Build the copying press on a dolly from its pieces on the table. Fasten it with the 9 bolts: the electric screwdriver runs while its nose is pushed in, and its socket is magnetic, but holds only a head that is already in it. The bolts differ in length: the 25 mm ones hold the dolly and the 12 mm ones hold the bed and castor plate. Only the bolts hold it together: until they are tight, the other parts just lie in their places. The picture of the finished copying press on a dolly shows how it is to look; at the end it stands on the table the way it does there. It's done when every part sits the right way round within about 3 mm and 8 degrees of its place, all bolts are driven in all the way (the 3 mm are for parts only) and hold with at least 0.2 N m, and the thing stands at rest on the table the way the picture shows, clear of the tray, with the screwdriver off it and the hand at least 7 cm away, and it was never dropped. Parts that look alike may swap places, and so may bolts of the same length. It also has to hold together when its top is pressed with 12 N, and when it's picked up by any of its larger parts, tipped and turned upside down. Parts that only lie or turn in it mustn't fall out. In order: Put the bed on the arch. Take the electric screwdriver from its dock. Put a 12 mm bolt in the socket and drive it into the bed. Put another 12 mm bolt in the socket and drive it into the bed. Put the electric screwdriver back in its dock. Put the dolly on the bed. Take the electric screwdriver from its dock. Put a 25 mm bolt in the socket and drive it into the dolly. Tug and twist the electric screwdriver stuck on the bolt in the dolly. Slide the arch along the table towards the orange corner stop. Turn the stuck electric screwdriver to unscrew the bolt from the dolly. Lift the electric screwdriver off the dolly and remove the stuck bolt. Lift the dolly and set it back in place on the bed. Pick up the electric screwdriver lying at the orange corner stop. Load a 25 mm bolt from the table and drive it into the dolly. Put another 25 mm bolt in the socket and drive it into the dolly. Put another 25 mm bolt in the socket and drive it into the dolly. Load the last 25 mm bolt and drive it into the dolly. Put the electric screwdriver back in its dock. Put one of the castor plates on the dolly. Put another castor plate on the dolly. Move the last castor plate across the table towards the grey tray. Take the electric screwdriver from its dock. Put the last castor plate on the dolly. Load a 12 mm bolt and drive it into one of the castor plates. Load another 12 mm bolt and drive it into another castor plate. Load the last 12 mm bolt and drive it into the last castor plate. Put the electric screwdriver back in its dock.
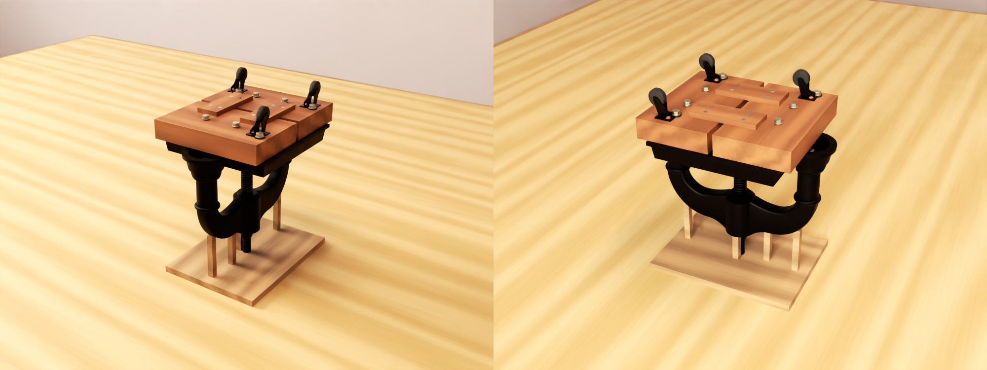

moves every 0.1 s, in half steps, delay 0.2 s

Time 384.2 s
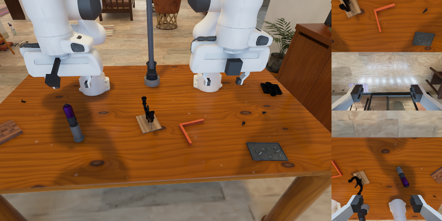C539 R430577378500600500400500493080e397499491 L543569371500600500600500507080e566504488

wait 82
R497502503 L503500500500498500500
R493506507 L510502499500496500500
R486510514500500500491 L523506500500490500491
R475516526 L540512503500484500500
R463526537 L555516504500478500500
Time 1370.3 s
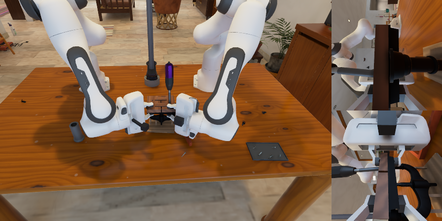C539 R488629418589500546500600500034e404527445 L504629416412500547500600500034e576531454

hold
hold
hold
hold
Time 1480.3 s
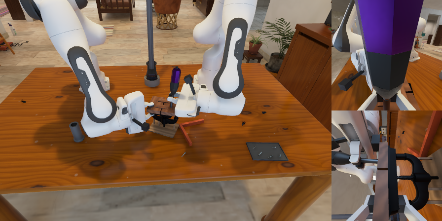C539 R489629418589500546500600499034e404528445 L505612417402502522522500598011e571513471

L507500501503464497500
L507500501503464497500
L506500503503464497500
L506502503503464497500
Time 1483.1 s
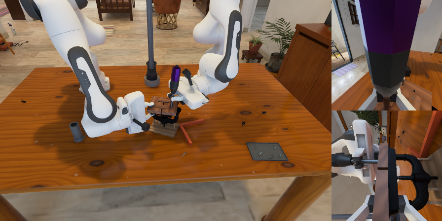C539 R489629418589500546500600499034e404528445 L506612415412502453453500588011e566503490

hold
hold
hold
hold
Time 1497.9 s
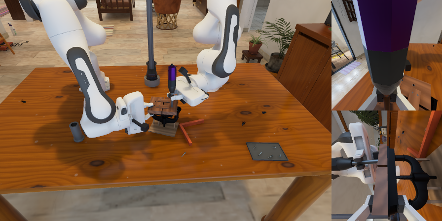C539 R488630418589500546500600500031e404528445 L506612416413511453454510588011e565502495

hold
hold
R500498500500500500515
R500498500500500500512
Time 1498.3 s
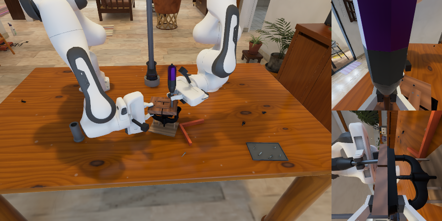C539 R488630418589500546500600500032e404528445 L506612416413511452453510588011e565502495

hold
R500502500
hold
R507502501
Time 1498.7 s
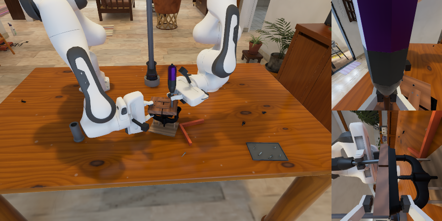C539 R488629418589500546500600500044e404528445 L506612416413511452453510588011e565502494

R511500500
R508500500
hold
R500500500500500500460
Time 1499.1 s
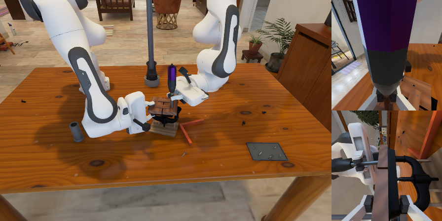C539 R490629418589500546500600500044e404528445 L506612416413511452453510588011e565502494

R500500500500500500460
R500500500500500500460
R500500500500500500466
hold
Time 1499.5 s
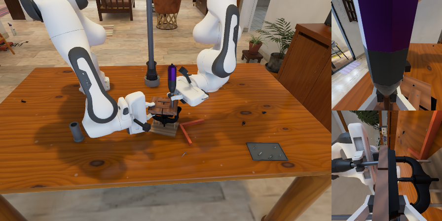C539 R490629418589500546500600500034e404528445 L506612416413511452453510588011e565502495

hold
hold
hold
hold
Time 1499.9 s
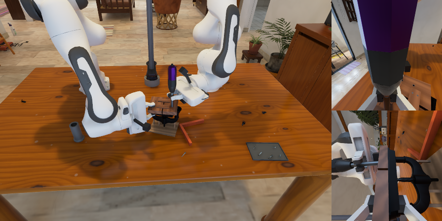C539 R490629418589501546500600499033e404528445 L506612416413511453454510588011e565502495

hold
hold
hold
hold
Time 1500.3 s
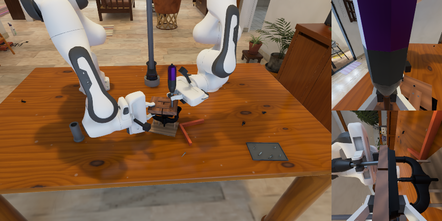C539 R490629418589501546500600499033e404528445 L506612416413511452453510588011e565502495

hold
hold
hold
hold
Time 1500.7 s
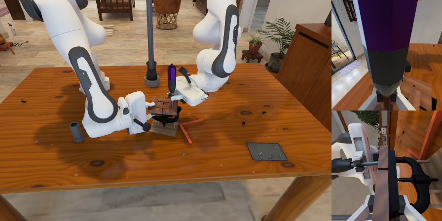C539 R490629418589500546500600499033e404528445 L506612416413511452453510588010e565502495

hold
hold
hold
hold
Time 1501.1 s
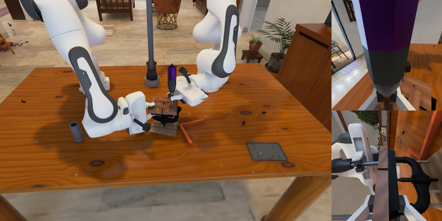C539 R490629418589501546500600499034e404528445 L506612416413511452453510588010e565502495

hold
hold
hold
hold
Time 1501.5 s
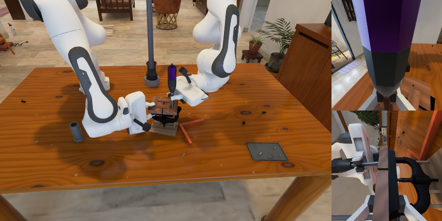C539 R490629418589500545500600499034e404528445 L506612416412512454455509589010e565502495

hold
hold
hold
hold
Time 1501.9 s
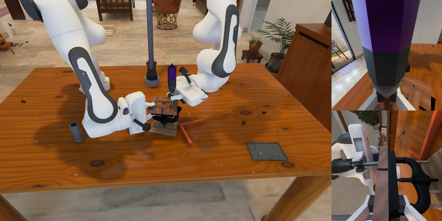C539 R490629418589500546500600500034e404528445 L506612416413511452453510588010e565502495

hold
hold
hold
hold
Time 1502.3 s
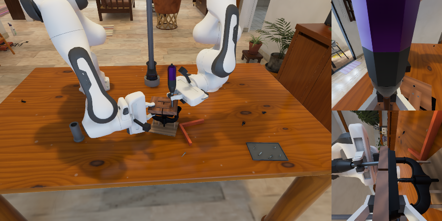C539 R490629418589500546500600499033e404528445 L506612416413512453453509588010e565501495

hold
hold
hold
hold
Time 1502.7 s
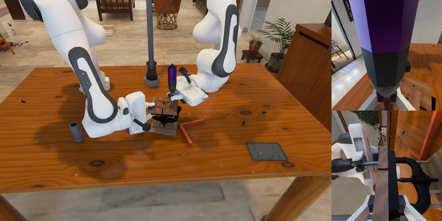C539 R490629418589500546500600500034e404528445 L506612416413511452453510588010e565501495

hold
hold
hold
hold
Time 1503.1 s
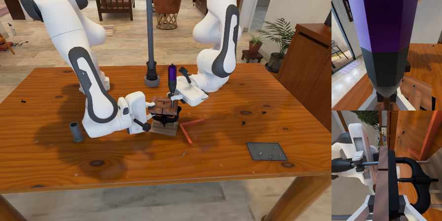C539 R490629418589500546500600499034e404528445 L506612416413511452453509588010e565502495

hold
hold
hold
hold
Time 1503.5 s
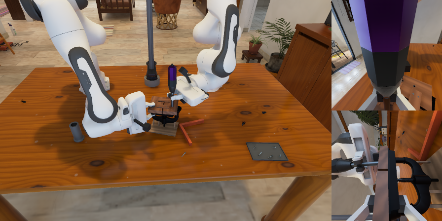C539 R490629418589500546500600500034e404528445 L506612416413512452453509588010e565501495

hold
hold
hold
hold
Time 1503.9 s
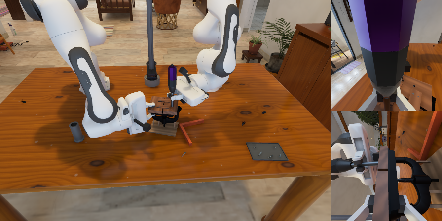C539 R490629418589500546500600500034e404528445 L506612416413512452453510588010e565501495

hold
hold
hold
hold
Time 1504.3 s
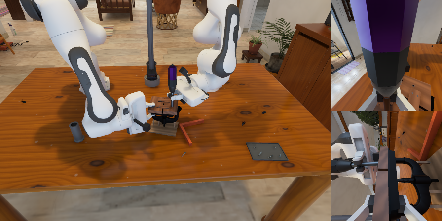C539 R490629418589500546500600500034e404528445 L506612416412511453454509588010e565502495

hold
hold
hold
hold
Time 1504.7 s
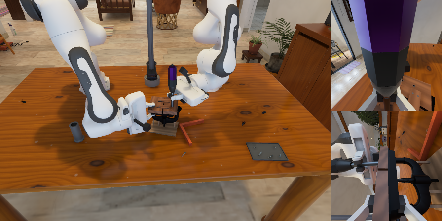C539 R490629418589500546500600499034e404528445 L506612416413511452453509588010e565501495

hold
hold
hold
hold
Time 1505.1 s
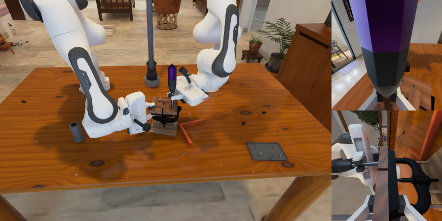C539 R490629418589500546500600500034e404528445 L506612416413511452453510588010e565501495

hold
hold
hold
hold
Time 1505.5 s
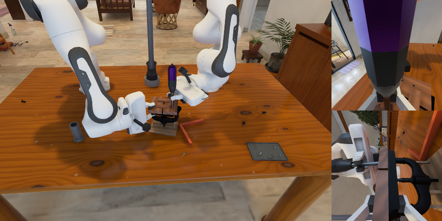C539 R490629418589500545500600500034e404528445 L506612417412512453454509588010e565501495

hold
hold
hold
hold
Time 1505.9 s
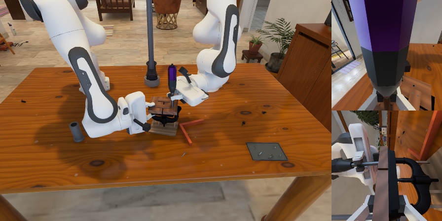C539 R490629418589500546500600500034e404528445 L506613416413512452453509588010e565502495

hold
hold
hold
hold
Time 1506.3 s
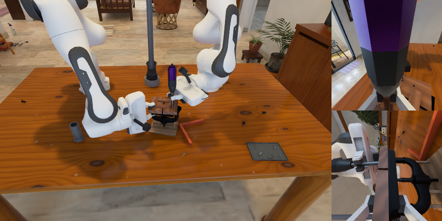C539 R490629418589500546500600500034e404528445 L506612416413512452453510588010e565501495

hold
hold
hold
hold
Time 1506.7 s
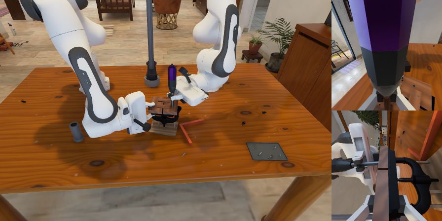C539 R490629418589500546500600499033e404528445 L506612416413512452453509588010e565501495

hold
hold
hold
hold
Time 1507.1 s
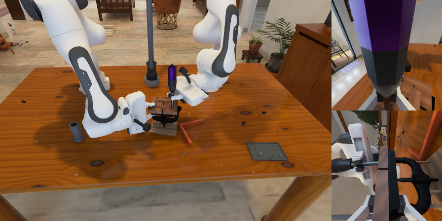C539 R490629418589500546500600499033e404528445 L506613416413512452453509588010e565501495

hold
hold
hold
hold
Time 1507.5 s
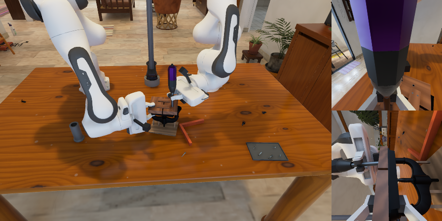C539 R490629418589500546500600500034e404528445 L506613416413512453454509588010e565502495

hold
hold
L500500500500500500516
hold
